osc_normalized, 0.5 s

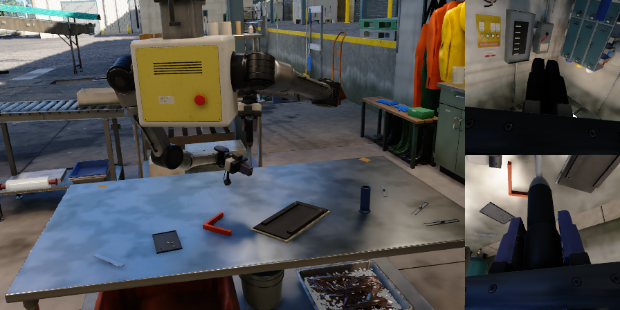R 368 -138 362, -26 0 -97, 0 -100 0, 35. L 376 -128 169, -49 -84 -24, 87 -50 -1, 2. Base. Camera -1382 -432 819, 93 20 -31, 19 -98 -5

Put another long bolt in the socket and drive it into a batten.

[0.004, -0.001, 0.013, 0.000, 0.000, 0.000, 1.00, -0.005, -0.005, -0.004, -0.107, 0.061, 0.000, 0.92, 0.000, 0.000, 0.000]
